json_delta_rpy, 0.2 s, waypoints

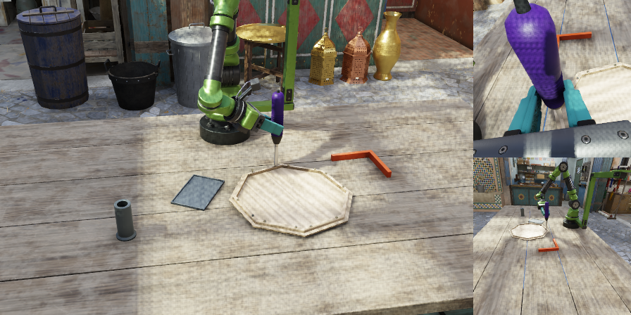R 265 100 909, -21 83 -51, 97 24 0, 33. Camera 1481 -205 1527, -86 14 -50, 16 99 1

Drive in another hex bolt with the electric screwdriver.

{"arm": {"position": {"x": -0.8, "y": 0.9, "z": -3.1}, "rotation": {"roll": -0.1, "pitch": -0.2, "yaw": -0.2}, "grip": 0.01}}
